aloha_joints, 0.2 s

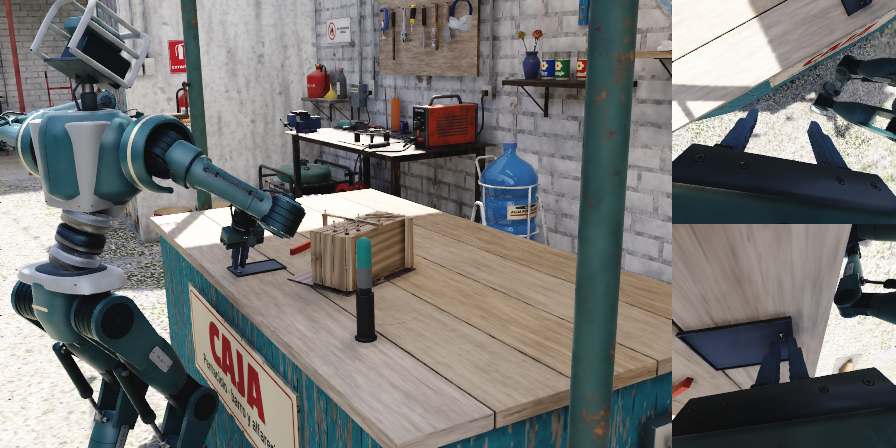R joints 32 59 -60 128 -121 67 172, 338 -161 31, 13 35 -93, -93 37 1, 12. L joints 105 82 -90 114 -70 87 -36, 391 323 274, 11 -32 -94, -94 -34 0, 69. Torso joints 368. Base. Camera -1024 -1475 599, 79 56 -24, 57 -82 -3
[1.834, 1.424, -1.566, 1.988, -1.222, 1.518, -0.627, 0.63, 0.566, 1.035, -1.044, 2.227, -2.108, 1.172, 2.999, 0.11, 0.368, 0.000, 0.000, 0.000]

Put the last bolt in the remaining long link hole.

[1.834, 1.424, -1.566, 1.988, -1.222, 1.518, -0.627, 0.63, 0.557, 1.028, -1.051, 2.209, -2.119, 1.158, 2.988, 0.11, 0.368, 0.000, 0.000, 0.000]
